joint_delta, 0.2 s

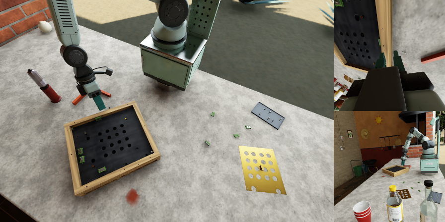R joints 54 50 28 122 -9 13 3, 376 -166 87, 16 28 -95, -44 -84 -33, 25. Camera 604 231 644, -51 -19 -84, -44 89 6

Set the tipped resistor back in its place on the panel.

R381469409481570520631500
